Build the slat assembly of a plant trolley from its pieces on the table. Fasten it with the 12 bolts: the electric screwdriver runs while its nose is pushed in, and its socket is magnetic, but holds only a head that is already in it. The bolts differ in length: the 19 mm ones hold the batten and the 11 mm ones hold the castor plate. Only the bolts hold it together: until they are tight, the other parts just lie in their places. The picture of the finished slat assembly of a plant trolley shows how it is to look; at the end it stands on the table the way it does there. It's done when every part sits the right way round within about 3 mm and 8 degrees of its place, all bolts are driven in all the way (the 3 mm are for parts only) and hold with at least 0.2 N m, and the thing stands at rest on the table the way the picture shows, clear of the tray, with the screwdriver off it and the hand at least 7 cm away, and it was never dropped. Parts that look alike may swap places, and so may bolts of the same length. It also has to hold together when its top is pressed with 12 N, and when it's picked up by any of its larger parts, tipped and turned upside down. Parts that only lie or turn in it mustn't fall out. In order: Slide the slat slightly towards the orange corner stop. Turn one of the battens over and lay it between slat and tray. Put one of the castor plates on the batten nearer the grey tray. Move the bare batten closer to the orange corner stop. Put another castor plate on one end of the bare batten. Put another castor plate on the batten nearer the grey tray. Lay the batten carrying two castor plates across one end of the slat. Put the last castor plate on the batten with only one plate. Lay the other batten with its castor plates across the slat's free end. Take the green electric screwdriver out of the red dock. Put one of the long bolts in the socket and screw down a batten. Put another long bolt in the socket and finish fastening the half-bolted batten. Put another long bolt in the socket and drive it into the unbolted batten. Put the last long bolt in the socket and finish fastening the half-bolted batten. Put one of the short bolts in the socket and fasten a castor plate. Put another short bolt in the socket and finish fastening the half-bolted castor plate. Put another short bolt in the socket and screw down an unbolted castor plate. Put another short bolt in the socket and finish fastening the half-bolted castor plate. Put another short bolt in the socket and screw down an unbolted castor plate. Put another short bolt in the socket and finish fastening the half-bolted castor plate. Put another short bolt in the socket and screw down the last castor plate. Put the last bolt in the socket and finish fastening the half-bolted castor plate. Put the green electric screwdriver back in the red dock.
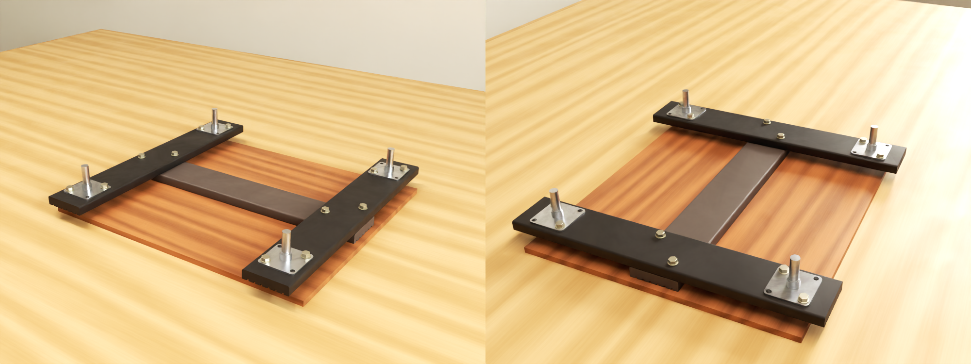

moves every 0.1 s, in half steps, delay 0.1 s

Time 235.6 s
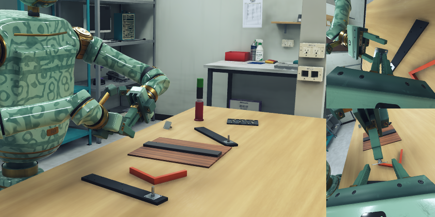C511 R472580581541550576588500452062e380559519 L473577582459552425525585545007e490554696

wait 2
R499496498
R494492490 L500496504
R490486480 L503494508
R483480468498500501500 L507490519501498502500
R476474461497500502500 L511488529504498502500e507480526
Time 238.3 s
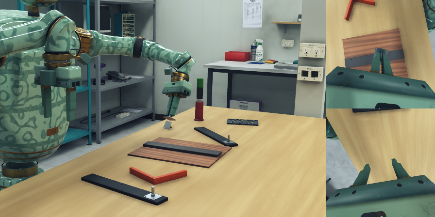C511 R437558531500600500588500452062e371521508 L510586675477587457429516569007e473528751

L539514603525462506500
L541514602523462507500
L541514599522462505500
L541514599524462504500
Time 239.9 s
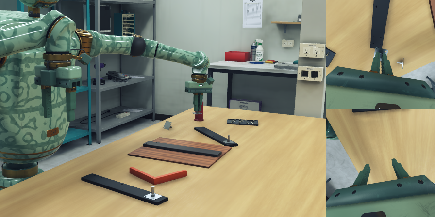C511 R437558531500600500588500452062e371521508 L540598754498600496405497470007e470527753

L505508511503496498500
hold
hold
hold
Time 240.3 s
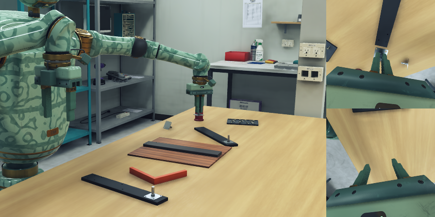C511 R437558531500600500588500452062e371521508 L542601759500600499407500463007e472528752

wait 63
L501502497
L505506492
L507516484
L509526473500498500500
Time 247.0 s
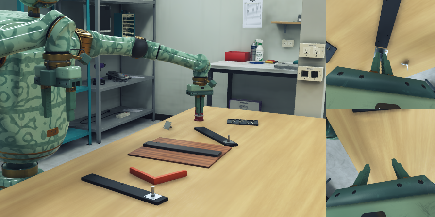C511 R437558531500600500588500452062e371521508 L543602758500600499407500463007e472528751

L512532466
L514534465
L512532471
L509528480
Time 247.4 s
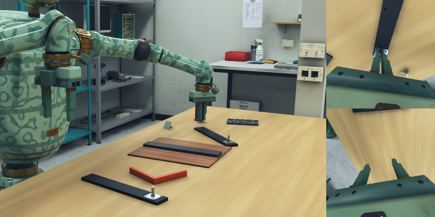C511 R437558531500600500588500452062e371521508 L546609751500600499407500463007e476531748

L504522488
L501514494
hold
L498500501
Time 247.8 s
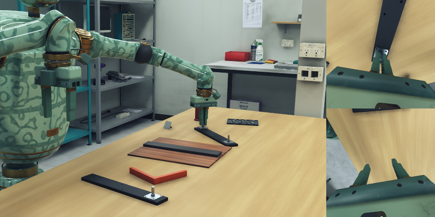C511 R437558531500600500588500452062e371521508 L547613749500600499407500463007e478533745

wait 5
L498500501
L498502504
L496502505
L497502502
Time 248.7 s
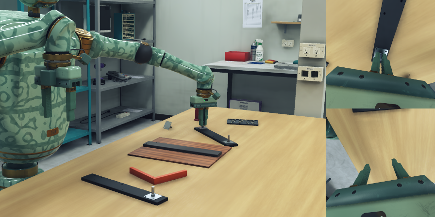C511 R437558531500600500588500452062e371521508 L546613749500600499407500463007e477533745

hold
L499502498
L500502500
L500502500
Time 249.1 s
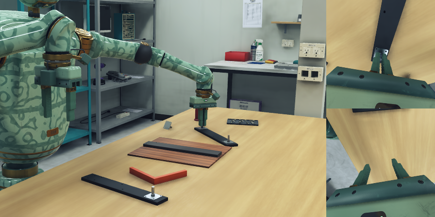C511 R437558531500600500588500452062e371521508 L546614749500600499407500463007e477534745

L500502500
L498502501
L498504501
hold
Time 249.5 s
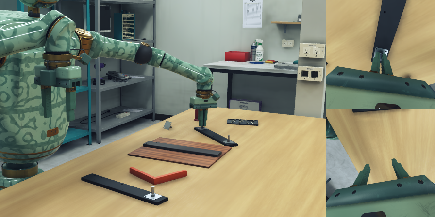C511 R437558531500600500588500452062e371521508 L546614749500600499407500463007e477534745

L500498500
hold
hold
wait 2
L498500501
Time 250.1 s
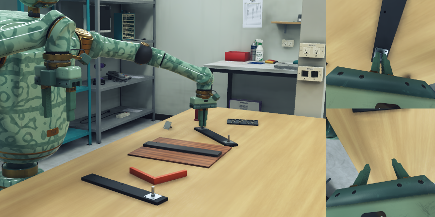C511 R437558531500600500588500452062e371521508 L546614749500600499407500463007e478534745

hold
hold
L498498501500500500537
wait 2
L499500498
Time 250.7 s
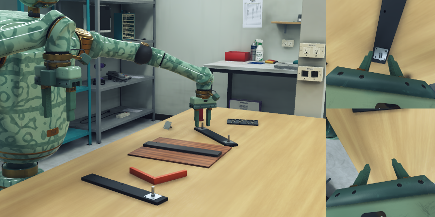C511 R437558531500600500588500452062e371521508 L546614750500600499407500463044e477534745

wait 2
L500498500
L499492503
L499486503
L497478507502498499500
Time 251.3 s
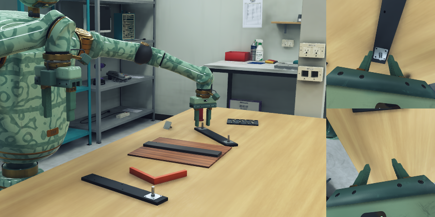C511 R437558531500600500588500452062e371521508 L546614750500600499407500463044e477534745

L493470511
L488468519
L488472526
L487480525
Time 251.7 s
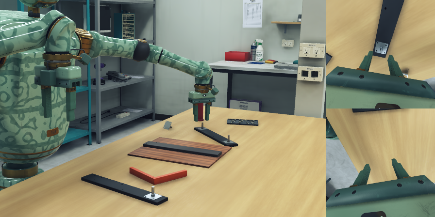C511 R437558531500600500588500452062e371521508 L544608753501600500408501462044e475531748

L491488520
L495492510
hold
L498498501
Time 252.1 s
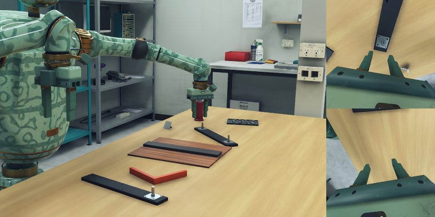C511 R437558531500600500588500452062e371521508 L543605756501600500408501462044e473530750

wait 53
L500498500500500500536
L501492497
L504484491
L510478475
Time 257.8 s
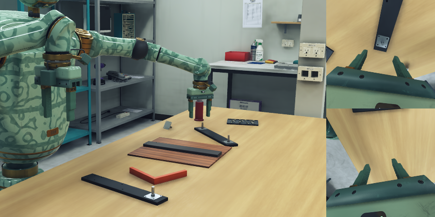C511 R437558531500600500588500452062e371521508 L543605756501600500408501462080e473530751

L518478453
L528484433
L533490420
L536496411
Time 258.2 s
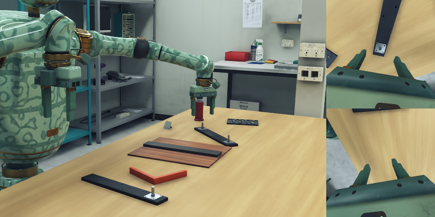C511 R437558531500600500588500452062e371521508 L547601747501600500408501462080e475529748

L535498412
L534502422
L526506436
L517508456
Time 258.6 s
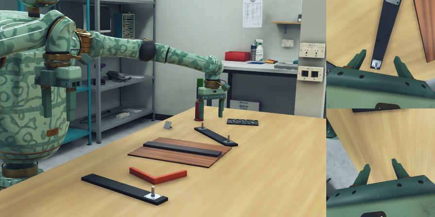C511 R437558531500600500588500452062e371521508 L554601729501600500408500462080e483531739

L509506473
L503502489
hold
hold
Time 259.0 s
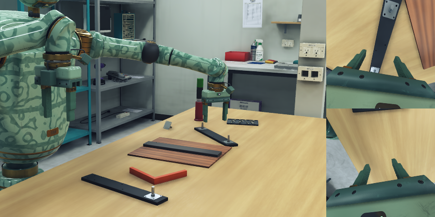C511 R437558531500600500588500452062e371521508 L557602723501600500408501462080e486532734

L500500500
hold
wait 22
L498506501
L497514499
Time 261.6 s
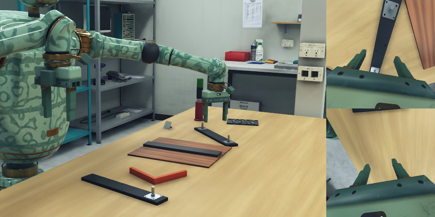C511 R437558531500600500588500452062e371521508 L557602723501600500408501462080e486532734

L497530499500502500500
L499542498
L498550501
L498550501
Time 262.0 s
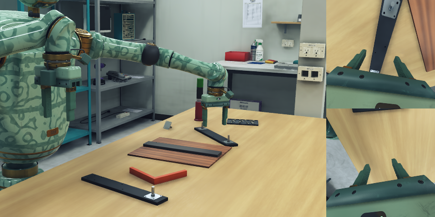C511 R437558531500600500588500452062e371521508 L556608723500600500407500463080e486535732

L500544500
L500534500
L500520500
L501510502499500498500
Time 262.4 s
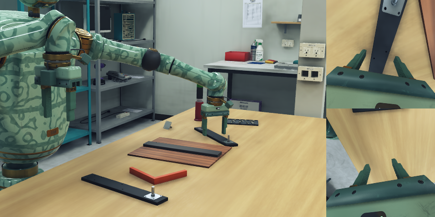C511 R437558531500600500588500452062e371521508 L556618723500600500407500463080e487539729

L500504500
hold
hold
hold
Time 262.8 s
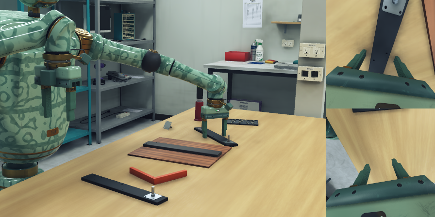C511 R437558531500600500588500452062e371521508 L556619723501600500407501463080e487540728

L500498500500500500460
L500498500500500500460
L500498500500500500460
L498500501498500501460
L498500501498500501490
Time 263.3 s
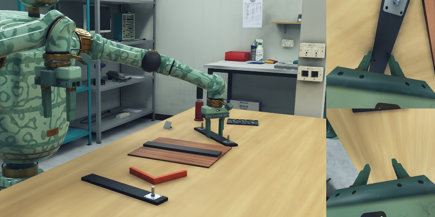C511 R437558531500600500588500452062e371521508 L557619723501600500407501463047e487540728

L498500501500500500490
L498500501500500500490
hold
hold
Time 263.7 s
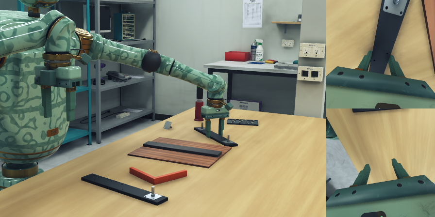C511 R437558531500600500588500452062e371521508 L557619723501600499407501463047e487540728

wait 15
L498498501
L500492500
L499482498
L499466498e499474513
L499450498
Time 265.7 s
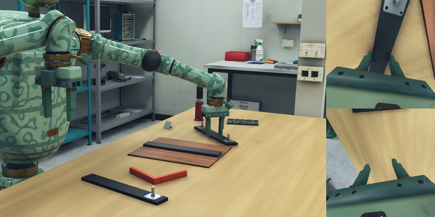C511 R437558531500600500588500452062e371521508 L556617723500600499407500463047e487540728

L498438494500502500500
L495434484500506500500
L490438469500512500500
L484448451498518501500
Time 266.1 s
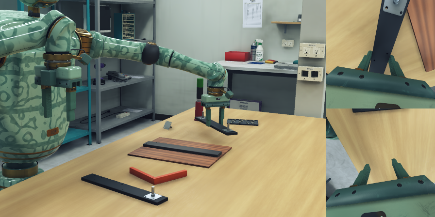C511 R437558531500600500588500452062e371521508 L556605721501600500406501465047e486533733

L474468429498526501500
L469482413498532501500
L464492402500536500500
L465494399500536500500
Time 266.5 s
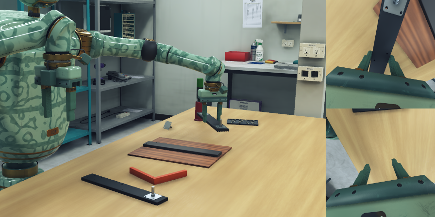C511 R437558531500600500588500452062e371521508 L551599706501600499401500484047e485530735

L464496397498536501500
L467496398498538501500
L467498398498538501500
L466498401500536500500e520498461
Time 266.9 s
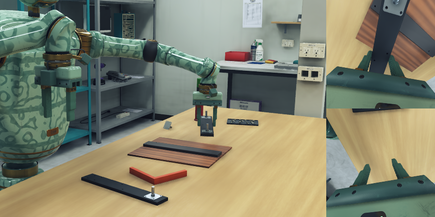C511 R437558531500600500588500452062e371521508 L544599684500600499401500511047e487530731

L465502406500536500500
L466508413500534500500
L473522427498526501500
L481530448497518499500
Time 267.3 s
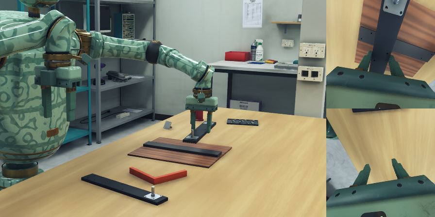C511 R437558531500600500588500452062e371522508 L537600665500600499406500535047e492531722

L488532470499512498500
L493526485500506500500
L495514496
hold
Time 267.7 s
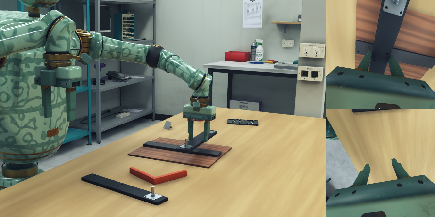C511 R437558531500600500588500452062e371522508 L534607659500600499409500542047e493535717

L500496500499500498500
hold
hold
L498498501
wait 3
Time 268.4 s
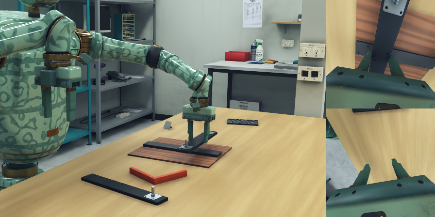C511 R437558531500600500588500452062e371522508 L534607659500600499409501542047e493535717

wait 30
L501502502
L505510504
L508516505
L510520505502500499500
L509518504
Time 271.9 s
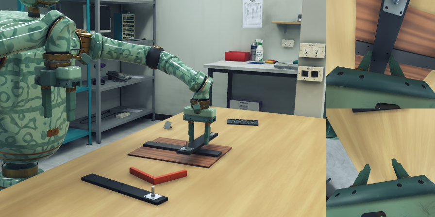C511 R437558531500600500588500452062e371522508 L536609660500600499409501542047e493536717

L507512503
L504506502500500500500
hold
hold
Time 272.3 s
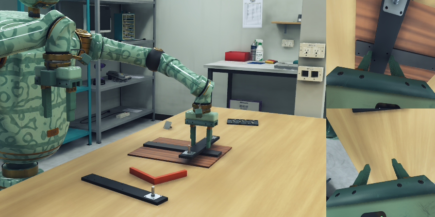C511 R437558531500600500588500452062e371522508 L537613660500600499409501542047e493538715

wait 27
L500496500
L505498497
L513498494
L521498489
